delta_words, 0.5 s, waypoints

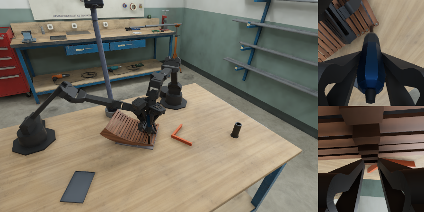R 5 700 806, 69 71 -13, 18 0 98, 17. L -29 561 716, -14 98 -13, 72 1 -69, 27. Camera 751, 2 54 84, 100 -4 0

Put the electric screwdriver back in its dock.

R right 0 tipaway 0 close 10 L right 0 close 10
